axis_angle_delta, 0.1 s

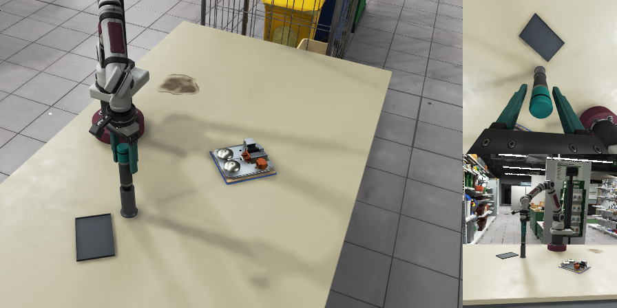R 224 -317 944, 0 0 -100, -95 32 0, 54. Camera 786 -1160 1820, -24 73 -64, 93 36 7

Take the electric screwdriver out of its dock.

position: -0.1 0.0 3.8; rotation: 0.90 0.44 -0.03 0.2
